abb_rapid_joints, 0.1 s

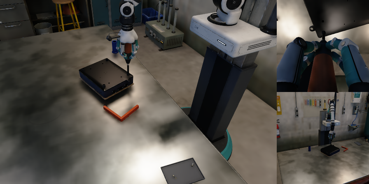R joints 21 33 115 -1 33 124, 497 -173 201, -1 -1 -100, -81 -59 2, 30, tips 0 -22 146, 22 -6 146, 14 20 146, -13 20 147, -22 -6 146. Torso joints 791. Base. Camera 874 729 773, -34 -68 -65, -90 43 2
MoveAbsJ [21.4,32.8,114.9,-0.7,33.2,123.7], vmax, fine, tool0;
g_MoveTo 30.5;
Set_thumb [0.0,-21.7,146.1];
Set_index [21.9,-5.9,146.1];
Set_middle [13.7,19.9,145.9];
Set_ring [-13.2,19.8,146.6];
Set_little [-21.5,-5.8,146.3];
Set_torso [791.0];
Set_base [0.0,0.0,0.0];

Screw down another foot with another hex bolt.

MoveAbsJ [21.2,33.1,114.7,-0.6,33.0,123.8], vmax, fine, tool0;
g_MoveTo 15.5;
Set_thumb [-1.0,-2.9,135.2];
Set_index [-9.0,5.9,123.3];
Set_middle [-9.1,-4.2,124.9];
Set_ring [10.0,-6.2,123.6];
Set_little [7.6,4.2,127.2];
